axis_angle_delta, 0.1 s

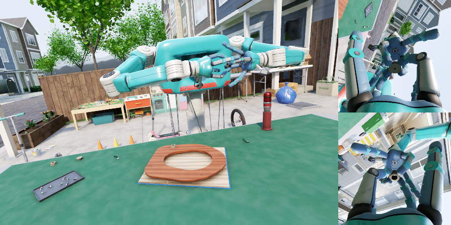R 426 27 361, 1 100 0, -26 0 97, 20, tips 0 -17 123, 86 0 116, 0 17 123, -85 0 117. L 425 24 360, 0 -100 0, 96 0 27, 19, tips 0 17 111, 82 0 118, 0 -15 111, -85 0 117. Base. Camera 1107 -313 382, -96 12 -25, 15 98 -12

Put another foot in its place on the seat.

right position: 0.0 0.0 0.0; gripper: 0.5; thumb: 0.0 0.5 -0.2; index: -0.2 0.0 0.1; middle: 0.0 -0.8 -0.3; ring: 0.2 0.0 0.2
left position: 0.0 0.0 0.0; gripper: 0.4; thumb: 0.0 -0.2 -0.1; index: 0.0 0.0 0.0; middle: 0.0 0.3 -0.2; ring: -0.3 0.0 -0.3
